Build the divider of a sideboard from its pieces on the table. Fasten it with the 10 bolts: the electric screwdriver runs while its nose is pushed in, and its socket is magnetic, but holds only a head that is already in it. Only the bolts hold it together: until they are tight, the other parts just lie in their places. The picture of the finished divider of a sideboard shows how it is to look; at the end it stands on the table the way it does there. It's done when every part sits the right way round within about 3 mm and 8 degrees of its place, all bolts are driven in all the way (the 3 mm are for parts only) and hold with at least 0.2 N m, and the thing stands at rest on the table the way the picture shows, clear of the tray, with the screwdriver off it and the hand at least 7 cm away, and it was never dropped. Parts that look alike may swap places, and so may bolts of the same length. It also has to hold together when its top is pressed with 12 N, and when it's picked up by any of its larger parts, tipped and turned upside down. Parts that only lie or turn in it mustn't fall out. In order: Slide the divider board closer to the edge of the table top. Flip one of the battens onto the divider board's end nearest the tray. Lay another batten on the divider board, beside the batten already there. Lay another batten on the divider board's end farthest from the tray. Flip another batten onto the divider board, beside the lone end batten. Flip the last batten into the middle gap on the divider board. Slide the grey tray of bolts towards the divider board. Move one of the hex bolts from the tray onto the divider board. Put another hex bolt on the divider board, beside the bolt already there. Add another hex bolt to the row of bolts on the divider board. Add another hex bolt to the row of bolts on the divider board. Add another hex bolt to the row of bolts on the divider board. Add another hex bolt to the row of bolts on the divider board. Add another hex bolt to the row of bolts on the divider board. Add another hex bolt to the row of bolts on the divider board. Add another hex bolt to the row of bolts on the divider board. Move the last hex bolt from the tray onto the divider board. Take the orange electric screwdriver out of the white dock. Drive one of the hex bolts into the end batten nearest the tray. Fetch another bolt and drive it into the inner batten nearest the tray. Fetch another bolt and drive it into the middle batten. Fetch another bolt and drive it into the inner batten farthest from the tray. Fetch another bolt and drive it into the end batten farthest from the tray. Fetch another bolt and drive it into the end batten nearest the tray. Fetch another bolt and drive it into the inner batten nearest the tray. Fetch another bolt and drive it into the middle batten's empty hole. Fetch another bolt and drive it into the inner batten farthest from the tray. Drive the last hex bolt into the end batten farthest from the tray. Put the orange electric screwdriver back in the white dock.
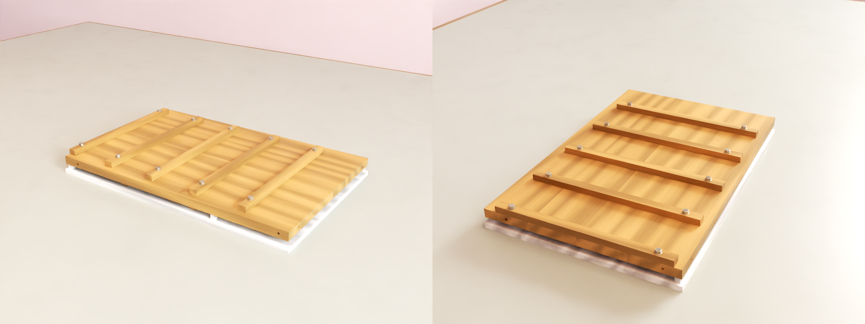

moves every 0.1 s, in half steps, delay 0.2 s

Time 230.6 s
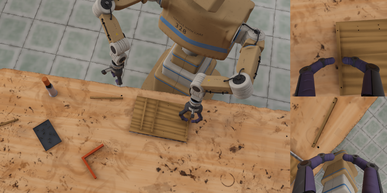C568 R470921444487598488458505591018t500482630i500517630e462826495 L571928382491591460403500523016t500517630i500483631e615829394

R467502550488532515500 L501490502
R467502550488534513500 L503488501
R466500553488532513500 L503488501
R465498551487532513500e490500525 L503488501
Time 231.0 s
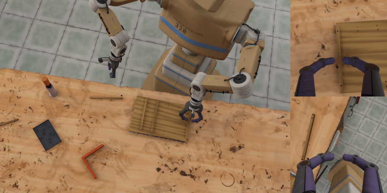C568 R462921455474595484481512598019t500481630i500517630e457827504 L571927382490591460403500523016t500517630i500483631e616828395

R465498551487534513500 L503486501
R466496548488532513500 L503484501
R467496550489532514500 L502484504
R469498549488532515500 L502484504
